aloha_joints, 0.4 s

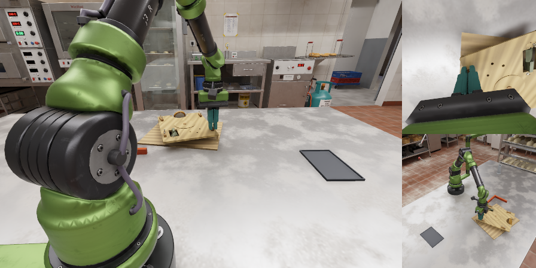R joints 21 38 -2 90 -16 61 -44, 440 -181 58, 0 -1 -100, -8 100 -1, 6. Camera -174 -122 314, 90 -2 -43, -3 -100 -1
[0.365, 0.662, -0.031, 1.565, -0.271, 1.065, -0.766, 0.07]

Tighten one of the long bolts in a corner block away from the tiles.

[0.254, 0.672, -0.177, 1.565, -0.158, 1.071, -0.218, 0.06]
